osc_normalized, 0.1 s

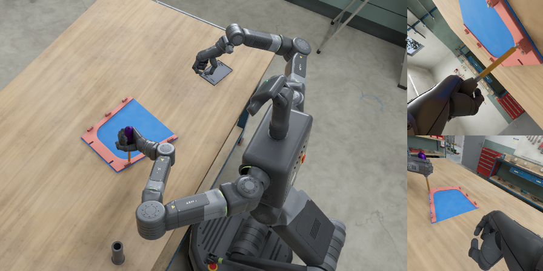R 452 -274 193, -13 32 -94, 93 36 0, 0, tips 17 36 106, 19 58 108, 6 43 74, -10 40 66, -21 39 60. L 598 203 168, 83 55 -10, -53 83 16, 0, tips 36 -63 103, 20 -36 71, 5 -35 71, -9 -30 66, -21 -29 65. Base. Camera 1 1030 1631, 17 -57 -80, -89 -44 12

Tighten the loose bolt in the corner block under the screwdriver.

[0.000, 0.000, 0.000, 0.000, 0.000, 0.000, 1.00, 0.000, 0.000, 0.000, 0.000, 0.000, 0.000, 0.000, 0.000, 0.000, 0.000, 0.000, 0.000, 0.000, 0.000, 0.000, 0.000, 0.000, -0.005, 0.000, 0.000, 0.000, 1.00, 0.000, 0.000, 0.000, 0.000, 0.000, 0.000, 0.000, 0.000, 0.000, 0.000, 0.000, 0.000, 0.000, 0.000, 0.000, 0.000, 0.000, 0.000]
